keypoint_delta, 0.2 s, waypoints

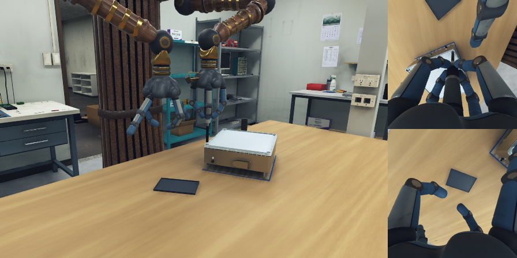R -106 226 893, 0 100 0, 82 0 -57, 40, tips 0 -30 163, 146 0 158, 0 30 163, -146 0 158. L 58 204 1028, 1 100 0, -100 1 -1, 22, tips 0 20 177, 19 0 176, 0 -22 178, -23 2 178. Base. Camera 1198, 0 25 97, 100 -1 0

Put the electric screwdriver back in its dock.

R500501501504500497497500502t500500500i500500500m500500500r500500500 L500496499515500501486500501t500478485i470499478m498533476r535498475 B500500500
